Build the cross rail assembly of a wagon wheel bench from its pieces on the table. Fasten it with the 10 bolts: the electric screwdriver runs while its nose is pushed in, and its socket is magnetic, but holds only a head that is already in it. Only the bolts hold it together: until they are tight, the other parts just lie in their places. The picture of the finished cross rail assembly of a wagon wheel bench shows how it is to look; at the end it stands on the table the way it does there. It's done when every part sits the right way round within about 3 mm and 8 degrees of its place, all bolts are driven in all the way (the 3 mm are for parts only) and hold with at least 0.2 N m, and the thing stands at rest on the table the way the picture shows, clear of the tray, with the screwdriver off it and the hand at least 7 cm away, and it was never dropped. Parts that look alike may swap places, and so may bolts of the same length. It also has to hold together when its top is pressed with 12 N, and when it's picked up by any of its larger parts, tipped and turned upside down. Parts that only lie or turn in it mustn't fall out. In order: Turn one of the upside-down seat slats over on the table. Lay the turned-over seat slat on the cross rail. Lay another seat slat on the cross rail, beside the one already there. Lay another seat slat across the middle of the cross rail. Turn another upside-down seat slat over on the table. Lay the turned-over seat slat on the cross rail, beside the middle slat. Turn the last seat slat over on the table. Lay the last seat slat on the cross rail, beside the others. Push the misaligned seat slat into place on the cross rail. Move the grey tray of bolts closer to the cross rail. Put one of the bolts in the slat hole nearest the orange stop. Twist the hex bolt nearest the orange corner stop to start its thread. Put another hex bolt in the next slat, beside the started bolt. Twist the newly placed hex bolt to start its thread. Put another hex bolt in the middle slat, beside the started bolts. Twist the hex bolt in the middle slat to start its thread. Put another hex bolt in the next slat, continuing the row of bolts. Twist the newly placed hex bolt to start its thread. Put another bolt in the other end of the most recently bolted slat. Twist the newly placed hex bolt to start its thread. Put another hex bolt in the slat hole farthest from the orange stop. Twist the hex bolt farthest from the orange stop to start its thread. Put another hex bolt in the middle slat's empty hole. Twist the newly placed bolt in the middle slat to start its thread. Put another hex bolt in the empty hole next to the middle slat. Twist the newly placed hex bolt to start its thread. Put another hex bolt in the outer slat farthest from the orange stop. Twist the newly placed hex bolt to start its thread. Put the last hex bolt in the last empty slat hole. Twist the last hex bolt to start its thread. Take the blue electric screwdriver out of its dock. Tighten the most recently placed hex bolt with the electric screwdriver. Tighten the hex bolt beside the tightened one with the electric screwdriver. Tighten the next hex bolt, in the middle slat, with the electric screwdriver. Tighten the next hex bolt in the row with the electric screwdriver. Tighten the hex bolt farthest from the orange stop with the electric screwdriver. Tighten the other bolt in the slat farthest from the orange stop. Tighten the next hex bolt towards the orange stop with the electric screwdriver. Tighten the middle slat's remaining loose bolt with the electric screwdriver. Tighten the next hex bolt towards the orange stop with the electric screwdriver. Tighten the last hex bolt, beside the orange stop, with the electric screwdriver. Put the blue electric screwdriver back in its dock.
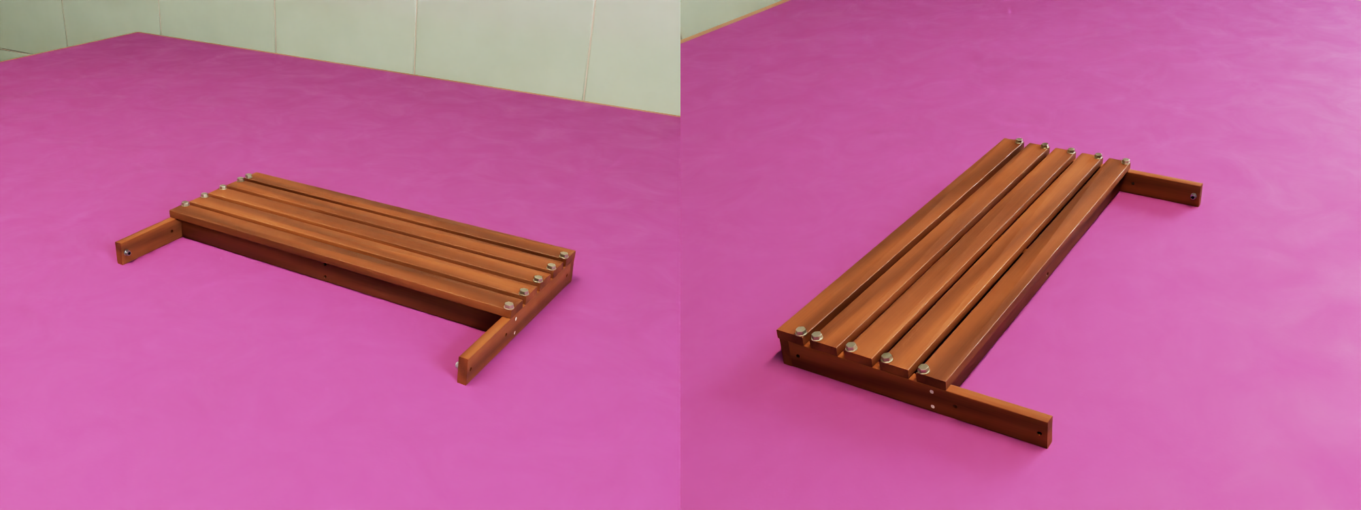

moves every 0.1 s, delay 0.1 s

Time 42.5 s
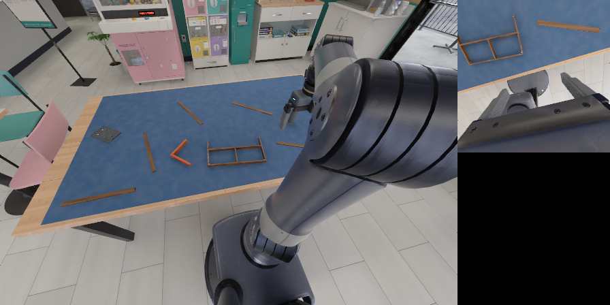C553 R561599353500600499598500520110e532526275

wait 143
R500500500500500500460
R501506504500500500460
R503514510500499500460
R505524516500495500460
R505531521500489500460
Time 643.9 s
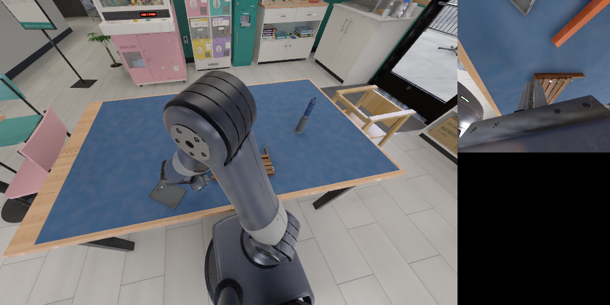C553 R482658332530591530448490585006e504532290

R547497515494507512500
R547496515494507512500
R545496514494507512500
R546497514494507512500
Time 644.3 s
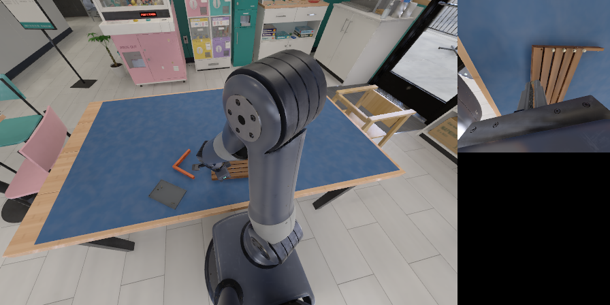C553 R502657338515597517460490591006e521528290

R545497514495507512500
R546497514494507512500
R545497514494507511500
R545497514494507511500
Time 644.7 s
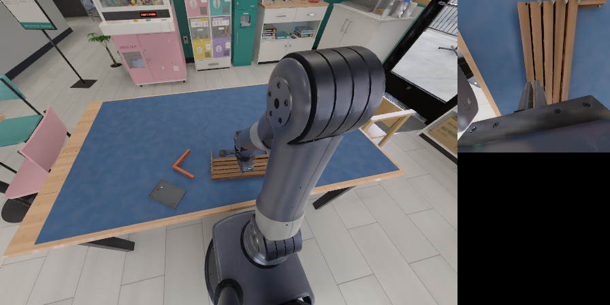C553 R521655344497600507472492596006e531528293

R546497514494507512500
R545497515494507512500
R545497515494506511500
R543499514495505508500
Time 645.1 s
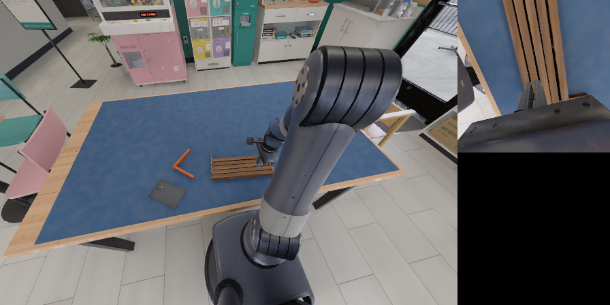C553 R541654351478598500484497599006e543531301

R539504513497503505500
R529510510
R515516504499500500500
R504514501
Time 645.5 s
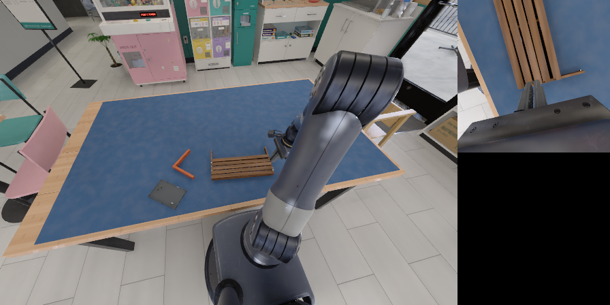C553 R556657356471596497487499599006e551536309

R500506500
hold
R499500499
hold
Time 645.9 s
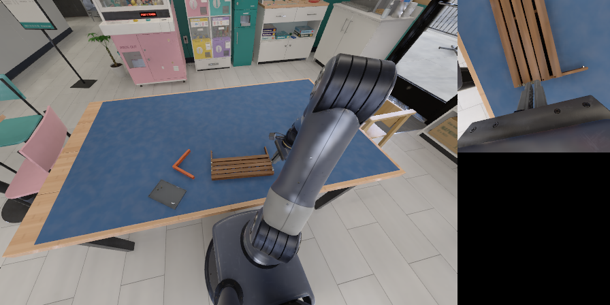C553 R556660356472596496487500599006e552536310

hold
hold
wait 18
R501501500
R502504500
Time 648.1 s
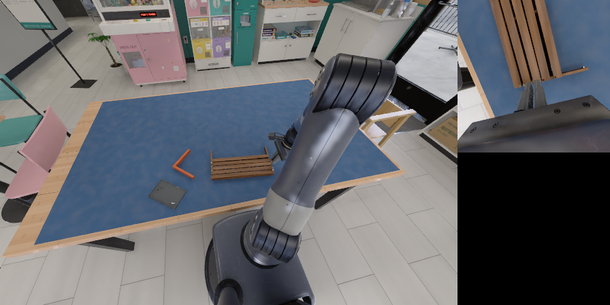C553 R556660356472596496487500599006e552537310

R502505500
R502505500
R501505500
R500504500
